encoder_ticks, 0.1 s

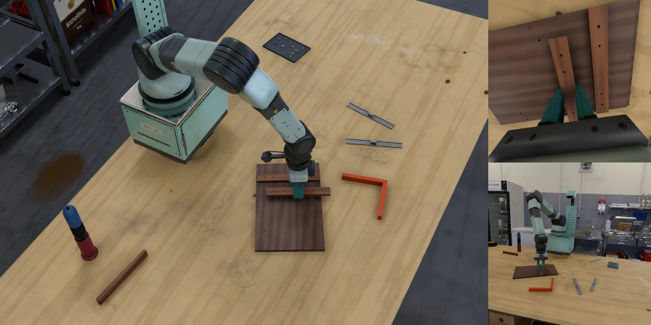R joints 23 58 27 114 -66 25 27, 424 -35 35, 0 0 -100, -48 87 0, 25. Camera 917 -1001 1465, -37 53 -77, 86 51 -6
2306,2710,2356,3342,1302,2335,2351,25

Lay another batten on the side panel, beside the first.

2345,2706,2365,3349,1295,2341,2327,19
